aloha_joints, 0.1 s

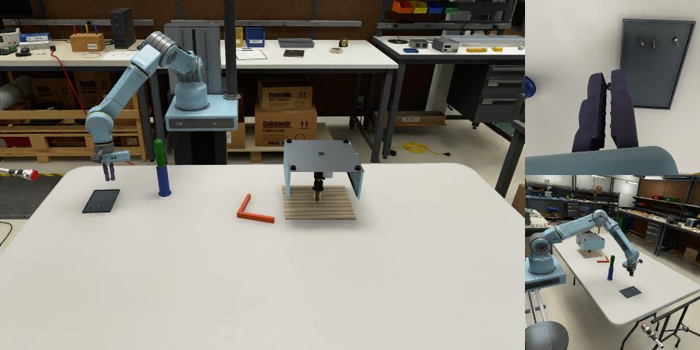R joints 4 62 -35 84 51 51 82, 654 -225 120, 26 7 -96, 27 -96 1, 6. Torso joints 590. Base. Camera 1883 248 811, -87 4 -49, 4 100 1
[0.062, 1.081, -0.606, 1.474, 0.892, 0.886, 1.437, 0.08, 0.590, 0.000, 0.000, 0.000]

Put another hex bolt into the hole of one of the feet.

[-0.005, 0.999, -0.601, 1.574, 1.064, 0.780, 1.514, 0.00, 0.590, 0.000, 0.000, 0.000]
